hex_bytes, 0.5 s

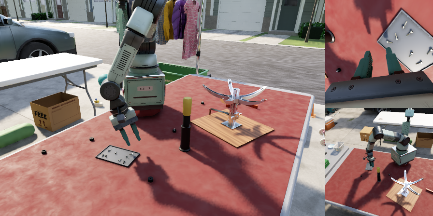R -113 486 804, 33 94 -2, -87 30 -40, 34. Camera 548, 0 40 92, 100 -1 0

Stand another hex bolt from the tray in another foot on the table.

7E3A3373A56074AB61A35
